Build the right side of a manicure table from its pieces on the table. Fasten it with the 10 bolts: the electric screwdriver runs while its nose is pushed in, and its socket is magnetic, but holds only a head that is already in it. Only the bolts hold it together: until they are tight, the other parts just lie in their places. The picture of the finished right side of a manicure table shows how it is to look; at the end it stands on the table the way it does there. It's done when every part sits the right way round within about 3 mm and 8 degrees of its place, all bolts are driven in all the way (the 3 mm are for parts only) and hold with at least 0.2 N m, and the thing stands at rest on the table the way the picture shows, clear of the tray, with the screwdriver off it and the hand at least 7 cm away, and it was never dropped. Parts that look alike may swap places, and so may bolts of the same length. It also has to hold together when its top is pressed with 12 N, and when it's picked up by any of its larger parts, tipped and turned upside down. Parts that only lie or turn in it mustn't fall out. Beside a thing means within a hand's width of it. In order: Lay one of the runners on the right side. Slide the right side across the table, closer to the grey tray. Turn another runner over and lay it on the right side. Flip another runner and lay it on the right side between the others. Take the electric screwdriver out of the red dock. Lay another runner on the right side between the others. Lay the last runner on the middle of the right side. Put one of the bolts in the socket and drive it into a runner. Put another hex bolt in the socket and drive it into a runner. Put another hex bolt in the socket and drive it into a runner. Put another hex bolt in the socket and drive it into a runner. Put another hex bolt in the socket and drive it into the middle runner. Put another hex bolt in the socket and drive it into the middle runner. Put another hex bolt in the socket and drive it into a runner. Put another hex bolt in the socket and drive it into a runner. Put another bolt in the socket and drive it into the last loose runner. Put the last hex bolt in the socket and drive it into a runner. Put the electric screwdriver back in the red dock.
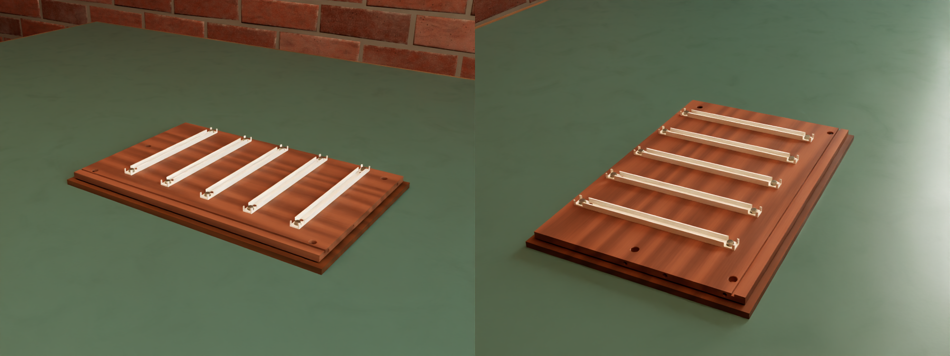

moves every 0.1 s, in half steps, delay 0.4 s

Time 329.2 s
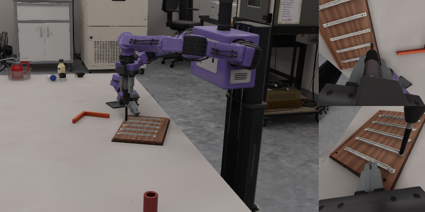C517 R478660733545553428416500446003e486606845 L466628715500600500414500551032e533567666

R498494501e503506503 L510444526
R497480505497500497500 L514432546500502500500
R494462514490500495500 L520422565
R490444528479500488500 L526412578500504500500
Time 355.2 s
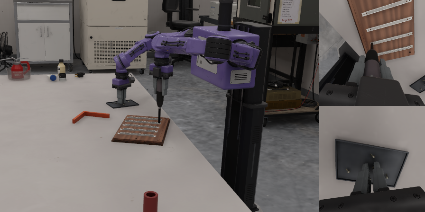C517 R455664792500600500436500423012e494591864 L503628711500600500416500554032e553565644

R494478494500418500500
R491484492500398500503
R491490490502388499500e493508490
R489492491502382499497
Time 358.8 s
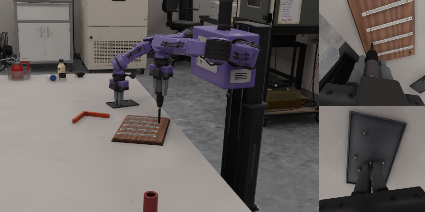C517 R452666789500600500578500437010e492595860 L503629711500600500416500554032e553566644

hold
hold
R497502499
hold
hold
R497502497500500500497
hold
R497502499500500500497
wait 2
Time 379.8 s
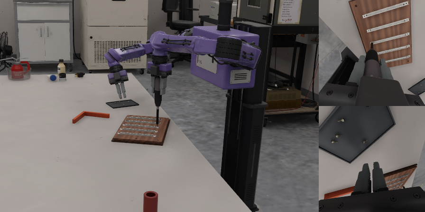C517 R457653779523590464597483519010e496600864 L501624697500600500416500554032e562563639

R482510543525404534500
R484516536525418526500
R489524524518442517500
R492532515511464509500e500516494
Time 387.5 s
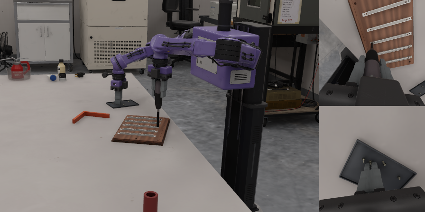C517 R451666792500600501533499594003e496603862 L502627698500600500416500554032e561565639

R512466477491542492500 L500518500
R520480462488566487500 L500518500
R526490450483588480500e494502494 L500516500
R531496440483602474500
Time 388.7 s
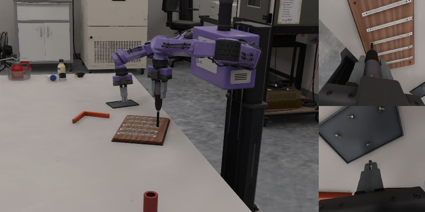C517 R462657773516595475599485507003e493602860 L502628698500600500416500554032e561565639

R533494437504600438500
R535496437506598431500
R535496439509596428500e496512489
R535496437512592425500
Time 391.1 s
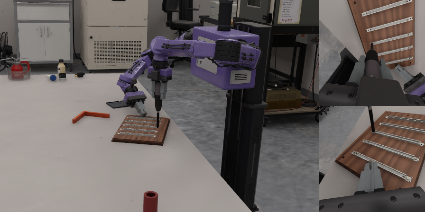C517 R486660732545553428415500447003e490612848 L502629698500600500416500554031e561566639

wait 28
L499504498500496500500
L499498498500494500500
L499492498500494500500
L499488498500496500500
L499482498
L499472503500498500500
R500502500 L492460513
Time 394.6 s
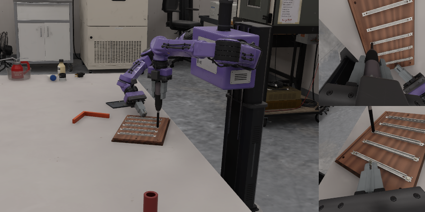C517 R486660732545553428415500447003e490612848 L502628698500600500415500552031e561566639

R498498501 L482454529
R495486504497500499500 L466450551500502500500
R488472510495500497500 L453448569
R476454522485500492500 L446446588
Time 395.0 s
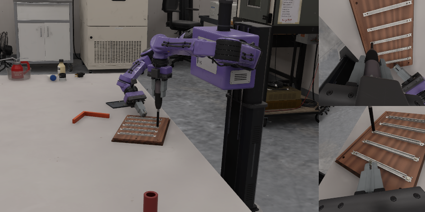C517 R486660732545553428415500447003e490612848 L501625698500600500414500551031e561564640

R460442533477500486500 L443442600501502502500
R449436545471498482500e518502524 L442440604e426474586
R446436548469498480500 L440438603501504502500
R456448541472498484500 L437438601
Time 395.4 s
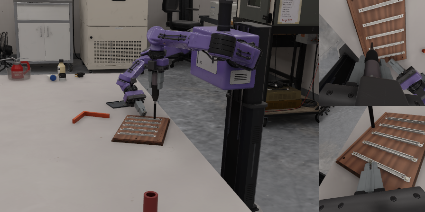C517 R485657732546551427415500447003e490611849 L495617706500600500414500551031e552559647

R467464529480500490500 L437438599
R482480516 L443444591501502502500
R492492507495500497500 L454452579
L467466556501502502500
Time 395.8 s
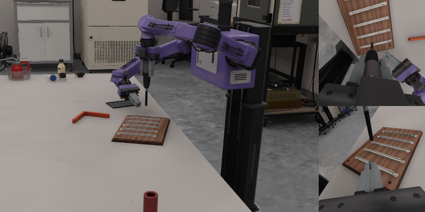C517 R477647739550535421416500446003e493611853 L485607723500600500415500552031e539554663

L479478534
L488488514
hold
hold
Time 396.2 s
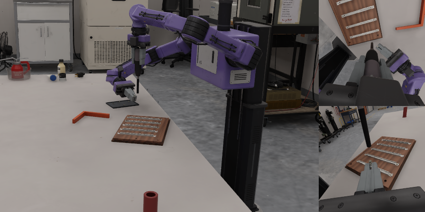C517 R473643742551527419416500446003e493611854 L476598738500600500415500553031e533550679

hold
hold
hold
hold
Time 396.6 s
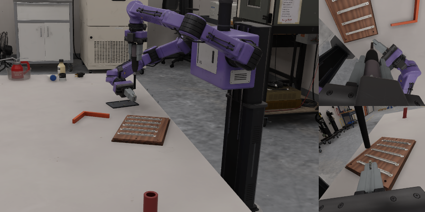C517 R473643742552527419416500446003e493611854 L473596741500600500416500554031e532549681

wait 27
L501500502
L501504502
L501514502
L503524503
L503530503
L503532503
L501526502
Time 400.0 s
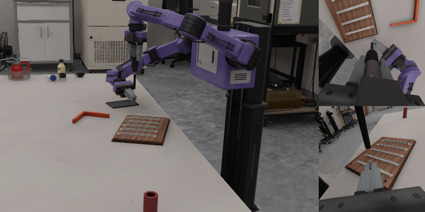C517 R473643742552527419416500446003e493611854 L473597741500600500416500554031e532550681

L501520502
R500498500 L501514502
L502510499
L502506499
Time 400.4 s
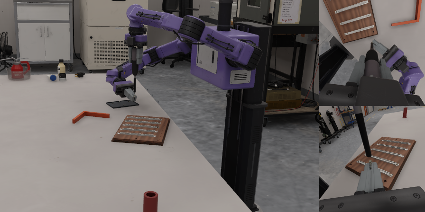C517 R473643742552527419416500446003e493611854 L474602742500600500416500554031e531553680

L502504499
R502498499492500496500
R501498497484500490500
R503498497477500486500
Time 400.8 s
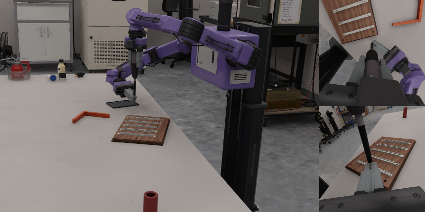C517 R473643742552527419416500446003e493611854 L474605742500600500416500554031e530554680

R503498495474500483500
R503498495471500482500
R503496497471500482500e515540481
R503496497471500482500
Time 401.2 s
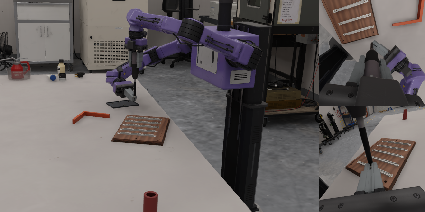C517 R473643742553521418416500446003e494613853 L474605742500600500416500554031e530554680

R503496497472500484500
R501498497477500486500
R501498497
R500498500503502501500 L502504499
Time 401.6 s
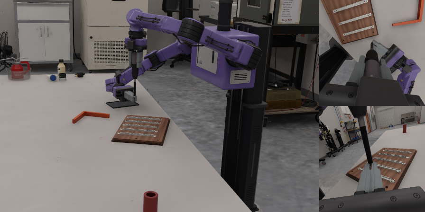C517 R474643742554502416416500446003e496619850 L474605742500600500416500554031e530554680

R500498500518500509500 L501508497
R499498503521500512500 L501510497
L501508497
hold
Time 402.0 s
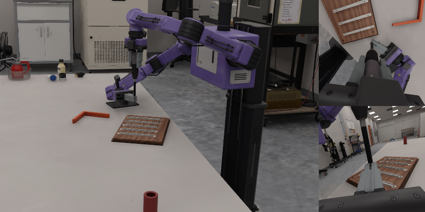C517 R474643741553489416416500446003e497623848 L474605742500600500416500554031e530554680

L502504499
L503504501
L503504503
L501504504
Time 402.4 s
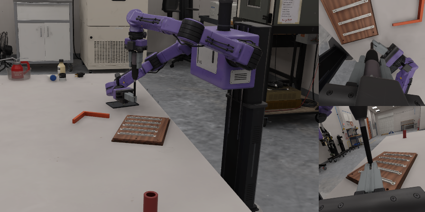C517 R474643742554500416416500446003e495619850 L474606742499600500416499554031e530554679

L499504503
L498504501
L497504499
L499504498
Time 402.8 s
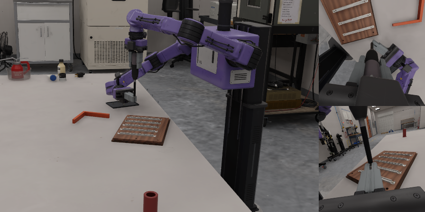C517 R474643742554501416416500446003e495619850 L474606742499600500416499554031e530554680

L501504496
L503502497
L502496499
L502494499
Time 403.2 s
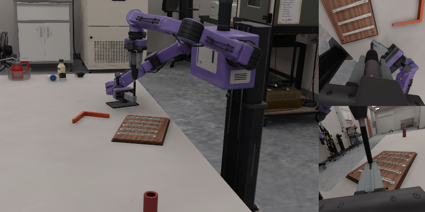C517 R474643742553500415415500447003e496619850 L473606742500600500416500554031e530554680

hold
hold
hold
hold
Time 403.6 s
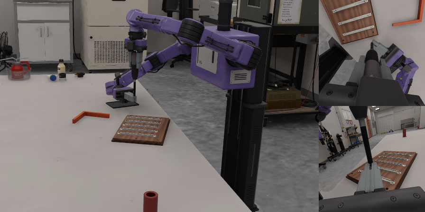C517 R474643741554500416416500446003e495619850 L474605742500600500416499554031e531554680

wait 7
R500500500500500500515
R500500500500500500508
hold
L501496502
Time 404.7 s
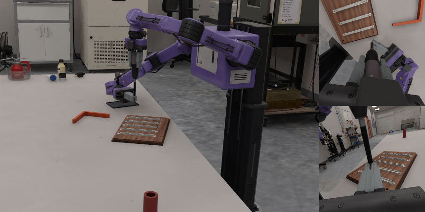C517 R474643742554500416416500446002e495619850 L474605742500600500416499554031e531554680

hold
hold
L502496499
R503500501
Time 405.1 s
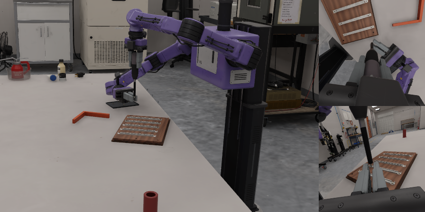C517 R474643742554500416416500446010e495619850 L474605742500600500416500554031e531554680

R498500507 L505496494
R491502519501500502500 L507494487
R482504531499500511500 L506494473
R475506541497500524500e504492513 L503498455
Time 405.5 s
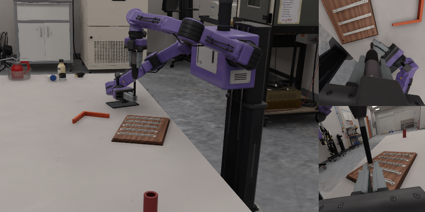C517 R474643742554500416416500446010e495619850 L474605742500600500416500554031e531554680

R473508542493498544500 L492510433
R475510541490494568500 L479524412
R478512538488488590500 L470536396
R480514538486482603500 L465544387
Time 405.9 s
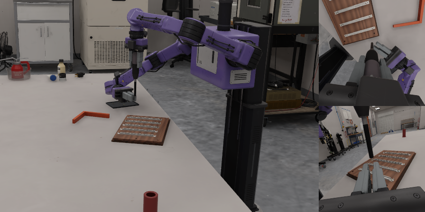C517 R471644746554502416416495446010e496618851 L474605738499600500416499554031e532553677

R480514538486474609500 L464546385
R479514540487466611500 L465546389
R480514542488458610500e495460523 L468544403
R478514543490452608500 L474544422
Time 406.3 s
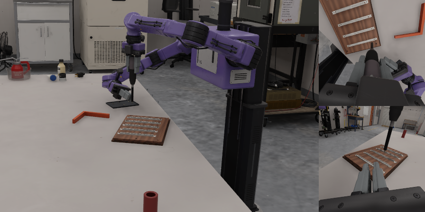C517 R467646753553521418431455444010e496614855 L470610722500600500416499554031e535556668

R478514545491446605500 L482538449
R478514545492440601500 L490530474
R476514545495432598500 L497520490
R474514546498426593500 L500512500
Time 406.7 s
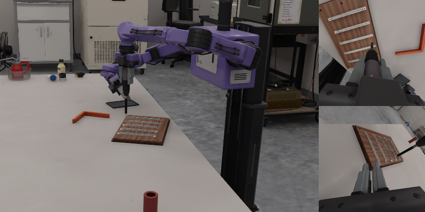C517 R464648759548548426485421440010e495608859 L465618705500600500416500554031e537561662

R476514545500420588500 L500506500
R476512545505416582500 L500502500
R476512545508412579500
R475510548511408574500
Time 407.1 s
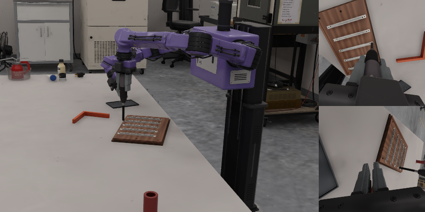C517 R459651767539570440552430452010e495604861 L463623701500600500416500554031e537563661

R475508548513404567500e497498497
R475506548517402562500
R474506546522398556500
R473506548526396550500e493502492
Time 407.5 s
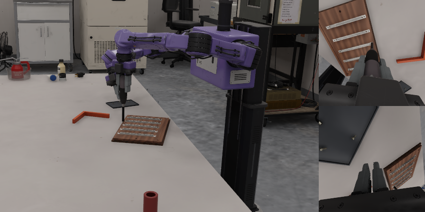C517 R455653775527587459594466489010e494602861 L463623701500600500416500554031e537563661

R474508546528400542500
R479514540527410531500
R484520530524428522500
R488528523517452514500e500514494
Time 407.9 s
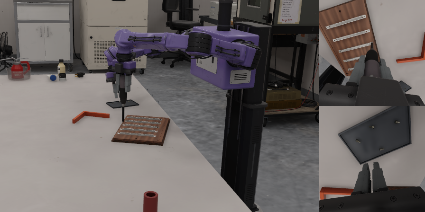C517 R450654783512597481590497544010e494601860 L463623701500600500416500554031e537563661

R494530514511472509500
R499528509
R501520504
hold
